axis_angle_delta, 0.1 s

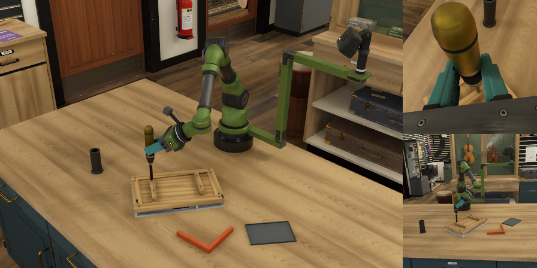R 471 36 194, 40 -73 -56, -87 -49 2, 31. Camera 1329 1145 1051, -61 -61 -50, -71 70 0

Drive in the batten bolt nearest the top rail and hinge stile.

position: 0.0 0.0 -0.3; rotation: 0.91 -0.42 0.02 0.6; gripper: 2.1
